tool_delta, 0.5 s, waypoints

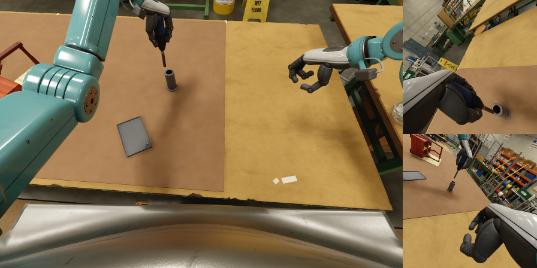R 278 383 355, -12 99 -8, -55 0 83, 5, tips 18 33 107, 18 62 108, 7 43 74. L -130 368 544, -6 100 -1, -65 -5 -76, 28, tips 15 -20 124, 23 -62 125, 6 -62 125. Base. Camera 1352, 0 89 46, 100 0 0

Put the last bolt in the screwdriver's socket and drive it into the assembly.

R500500500500500500499t501501499i500500500m500500499 L500501479500500500485t499488498i499510496m500508497 B500500500
